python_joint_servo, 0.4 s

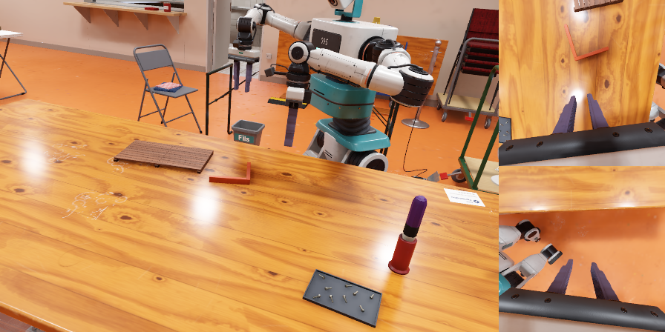R joints 114 60 -110 123 -80 84 21, 375 -249 178, 0 0 -100, 64 -77 0, 44. L joints 78 66 -71 116 -94 100 18, 412 318 164, 4 4 -100, -50 -87 -5, 27. Torso joints 334. Base. Camera 895 1229 570, -33 -83 -44, -94 34 7
right.servo_j([1.993, 1.040, -1.926, 2.144, -1.388, 1.472, 0.360])
right.gripper.move(0.044)
left.servo_j([1.358, 1.155, -1.238, 2.018, -1.646, 1.737, 0.319])
left.gripper.move(0.027)
torso.move(0.334)
base.move(0.000, 0.000, 0.000)

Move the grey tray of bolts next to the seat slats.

left.servo_j([1.319, 1.207, -1.238, 1.809, -1.761, 1.659, 0.263])
left.gripper.move(0.014)
